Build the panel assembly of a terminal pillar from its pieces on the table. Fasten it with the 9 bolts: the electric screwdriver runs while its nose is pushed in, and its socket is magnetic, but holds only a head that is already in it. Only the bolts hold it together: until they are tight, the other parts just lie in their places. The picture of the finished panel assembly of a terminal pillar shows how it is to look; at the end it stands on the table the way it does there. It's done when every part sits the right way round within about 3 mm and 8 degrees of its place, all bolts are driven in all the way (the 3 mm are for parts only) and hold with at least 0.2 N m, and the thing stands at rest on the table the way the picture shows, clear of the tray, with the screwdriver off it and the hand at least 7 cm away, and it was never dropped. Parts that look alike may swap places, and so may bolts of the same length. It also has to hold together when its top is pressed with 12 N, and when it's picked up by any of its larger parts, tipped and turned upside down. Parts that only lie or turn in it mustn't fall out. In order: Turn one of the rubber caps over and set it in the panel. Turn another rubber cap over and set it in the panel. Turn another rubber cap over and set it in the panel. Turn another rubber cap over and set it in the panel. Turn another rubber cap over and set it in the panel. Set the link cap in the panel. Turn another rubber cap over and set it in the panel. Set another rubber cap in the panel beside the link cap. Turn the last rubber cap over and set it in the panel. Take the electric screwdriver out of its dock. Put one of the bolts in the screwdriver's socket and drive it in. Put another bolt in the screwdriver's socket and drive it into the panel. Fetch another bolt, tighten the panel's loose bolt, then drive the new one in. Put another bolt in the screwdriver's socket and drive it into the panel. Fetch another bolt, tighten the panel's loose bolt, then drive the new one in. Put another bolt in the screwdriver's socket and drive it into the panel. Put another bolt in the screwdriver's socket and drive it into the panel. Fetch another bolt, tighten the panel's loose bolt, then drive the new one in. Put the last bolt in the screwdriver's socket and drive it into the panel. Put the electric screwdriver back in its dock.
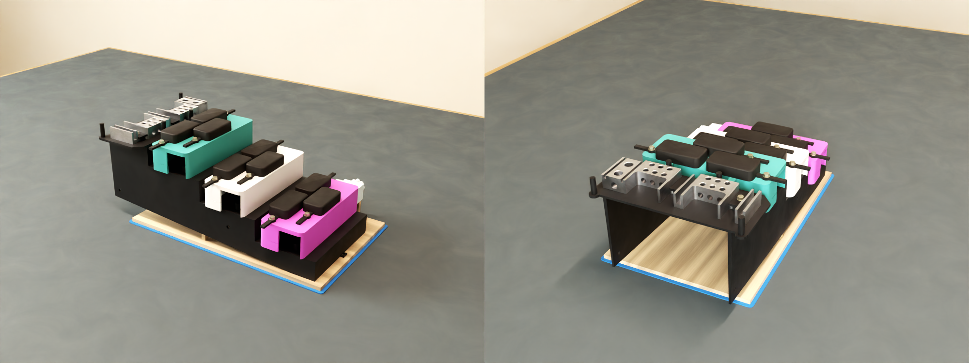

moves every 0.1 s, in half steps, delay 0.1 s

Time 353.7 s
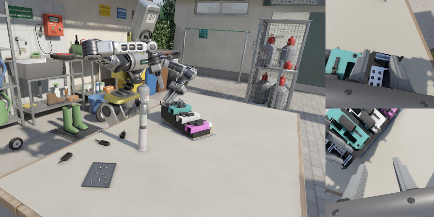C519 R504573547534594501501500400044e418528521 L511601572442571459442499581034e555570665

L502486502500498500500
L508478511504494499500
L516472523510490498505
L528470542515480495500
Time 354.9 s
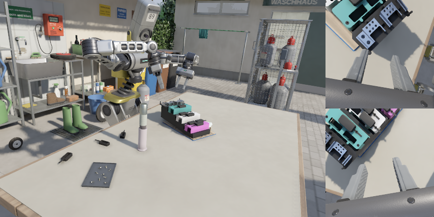C519 R504574546534594501501500400044e418527521 L534586606474589462406486531039e561550694

L557474587515454491500
L554474586513454492500
L556474583511452492500
L558476583508452490500
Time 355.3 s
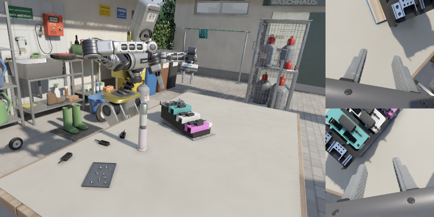C519 R504573547534594501501500400044e418527521 L546580625493594465401490494044e557545712

L556478583506452489500
L551480576504456489500
L546482565501464492500
L535486546501474494500
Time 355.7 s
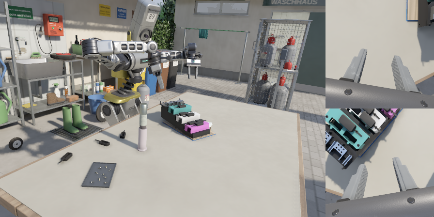C519 R504573547534594501501500400044e418527521 L558575642512594469408498460044e550543727

L522490531501482496500
L511494516500490498500
hold
hold
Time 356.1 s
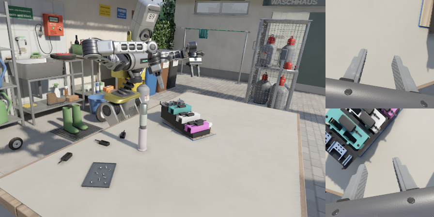C519 R504573547534594501501500400044e418527521 L562574649518594471414500449044e546544733

hold
hold
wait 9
B499500498
R498500498500502500500 L499500496 B498500494
